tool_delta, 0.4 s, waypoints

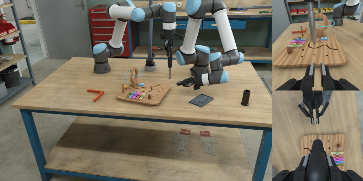R 187 487 1468, 1 100 -1, -45 0 -89, 30. L 262 700 1443, -89 28 36, 39 7 92, 12. Camera 796, -2 46 89, 100 5 0

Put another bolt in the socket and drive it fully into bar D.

R415532519500500519490 L479507463489462542496
